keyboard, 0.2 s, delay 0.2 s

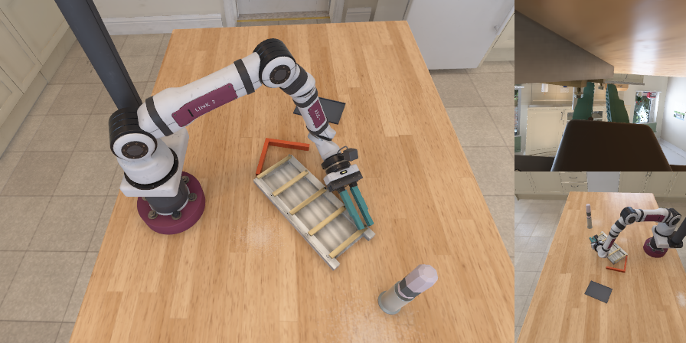R 214 694 321, 35 33 -88, 93 0 37, 14. Camera 1489, -5 82 57, 100 6 0

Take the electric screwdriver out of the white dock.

> d1 r5
